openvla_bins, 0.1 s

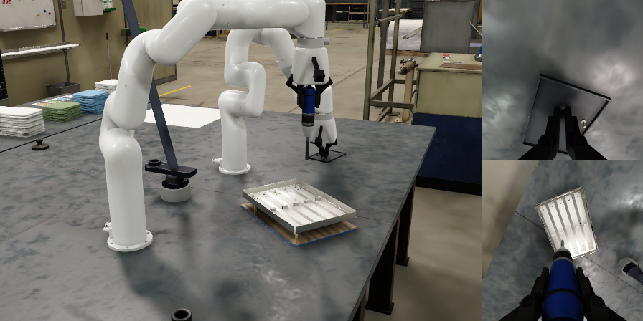R 197 -178 1468, 1 95 31, -99 6 -14, 38. L 346 -37 2097, 9 91 40, -93 -7 36, 8. Camera 1432, -1 -95 -32

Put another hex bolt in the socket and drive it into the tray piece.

128 128 128 128 128 128 3 128 128 128 128 128 128 1
